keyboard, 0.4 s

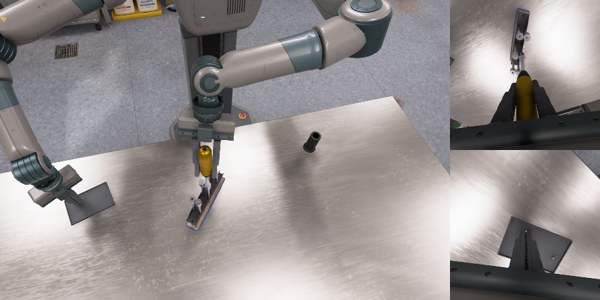R -475 905 312, 1 100 0, 72 -1 69, 2. L -31 651 310, -4 91 -41, 100 0 -9, 33. Camera 922, 2 87 50, 100 -3 0

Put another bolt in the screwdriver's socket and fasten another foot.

R> x2 L> d1 f3 x33
